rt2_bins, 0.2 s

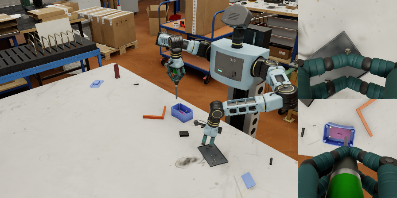R 415 -133 261, -1 -1 -100, 17 -99 0, 0, tips 21 -3 125, 19 8 128, -19 8 128, -19 -13 130. L 506 200 36, 5 -14 -99, -85 -52 3, 0, tips 19 5 108, 19 -5 108, -19 -5 108, -19 5 108. Base. Camera 1330 863 929, -50 -70 -51, -79 61 -6

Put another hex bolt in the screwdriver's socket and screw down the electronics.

0 128 128 128 128 128 128 255 128 128 128 128 128 128 128 128 128 128 128 128 122 117 133 111 121 120 255 128 128 128 128 128 128 128 128 128 128 128 128 128 128 128
